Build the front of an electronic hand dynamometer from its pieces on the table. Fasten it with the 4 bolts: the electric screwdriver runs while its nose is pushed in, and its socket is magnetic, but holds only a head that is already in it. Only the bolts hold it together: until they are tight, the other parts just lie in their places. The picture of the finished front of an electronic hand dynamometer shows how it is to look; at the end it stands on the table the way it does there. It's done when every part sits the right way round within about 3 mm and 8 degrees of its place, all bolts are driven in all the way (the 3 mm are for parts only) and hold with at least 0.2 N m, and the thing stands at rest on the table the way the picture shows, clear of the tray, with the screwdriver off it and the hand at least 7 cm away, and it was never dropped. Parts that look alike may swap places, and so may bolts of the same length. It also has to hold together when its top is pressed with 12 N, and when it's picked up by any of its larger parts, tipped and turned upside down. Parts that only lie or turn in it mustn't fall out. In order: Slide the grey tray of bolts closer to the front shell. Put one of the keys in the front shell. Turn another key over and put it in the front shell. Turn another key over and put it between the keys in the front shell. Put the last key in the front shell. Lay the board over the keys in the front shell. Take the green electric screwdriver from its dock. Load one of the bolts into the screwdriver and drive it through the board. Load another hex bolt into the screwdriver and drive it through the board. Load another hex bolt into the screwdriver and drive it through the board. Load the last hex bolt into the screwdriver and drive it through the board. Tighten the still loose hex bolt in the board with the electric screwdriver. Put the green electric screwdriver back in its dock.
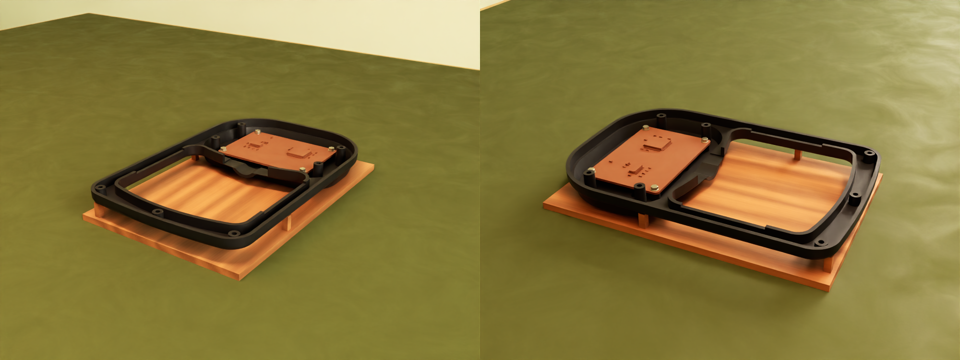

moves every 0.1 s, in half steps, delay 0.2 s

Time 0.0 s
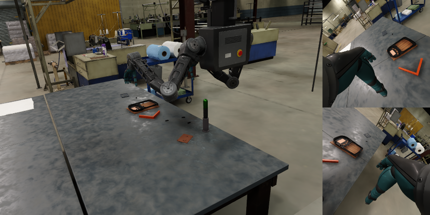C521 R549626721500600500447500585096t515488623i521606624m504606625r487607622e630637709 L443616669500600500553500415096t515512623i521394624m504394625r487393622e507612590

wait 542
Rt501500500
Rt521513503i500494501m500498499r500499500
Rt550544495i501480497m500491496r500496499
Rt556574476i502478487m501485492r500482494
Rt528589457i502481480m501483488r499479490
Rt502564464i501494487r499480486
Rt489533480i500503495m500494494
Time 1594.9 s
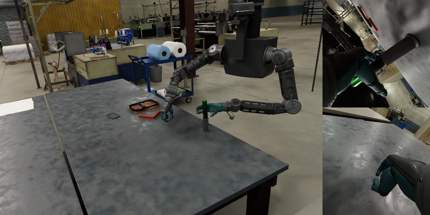C521 R504678630513598488432500427002t518535606i519559608m506544574r490541565e534623742 L564663620425503434566496425096t515513623i521396625m504394625r487393622e705660618

L552474546
L550460544
L542458536
L533466526
L519480517
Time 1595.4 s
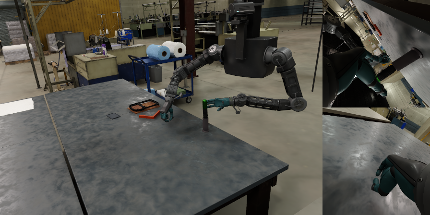C521 R504678630513598488432500427002t518535606i519559608m506544574r490541565e534623742 L578658632425503434566496425096t515513623i521396625m504394625r487393622e717658626

hold
L500498502
hold
hold
hold
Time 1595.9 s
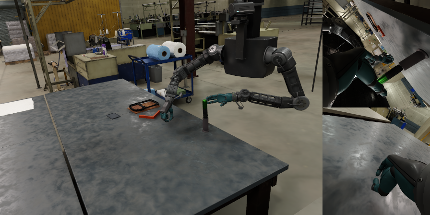C521 R504678630513598488432500427002t518535606i519559608m506544574r490541565e534623742 L583653636425503434566496425096t515513623i521396625m504394625r487393622e721657627

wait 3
Rt500499502i499502503m500500502r500500501
Rt500489511i498513513m499500514r500498508
Rt499472518i498530518m498516537r499502529
Rt500461514i502539511m498548546r497531551
Rt500468506i502530502m499558533r496558545
Rt498480499i504514498m500538513r499557523
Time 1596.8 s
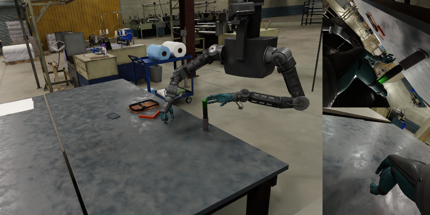C521 R504678630513598488432500427037t518515622i516583626m505550603r490539587e534623742 L583653636425503434566496425096t515513623i521396625m504394625r487393622e721657627

Ri503505499m500519500r501531505
Rm500509499r501514499
Rr500508499
hold
hold
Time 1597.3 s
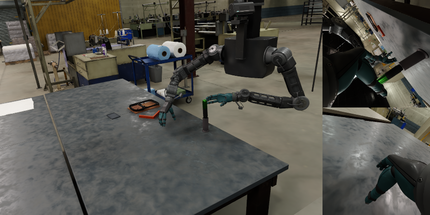C521 R504678630513598488432500427096t516488623i521606624m504605625r488602623e534623742 L583653636425503434566496425096t515513623i521396625m504394625r487393622e721657627

hold
hold
hold
hold
hold
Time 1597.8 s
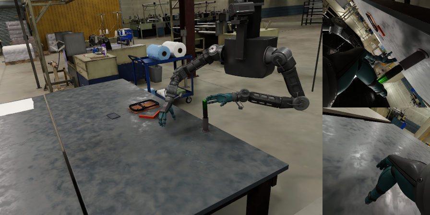C521 R504678630513598488432500427096t516488623i521606624m504606625r488606622e534623742 L583653636425503434566496425096t515513623i521396625m504394625r487393622e721657627

hold
hold
hold
hold
hold
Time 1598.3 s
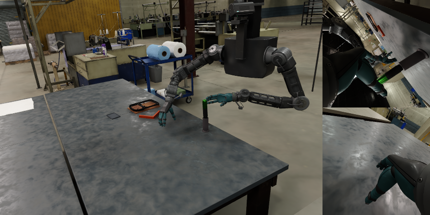C521 R504678630513598488432500427096t516488623i521606624m504606625r488606622e534623742 L583653636425503434566496425096t515513623i521396625m504394625r487393622e721657627

done
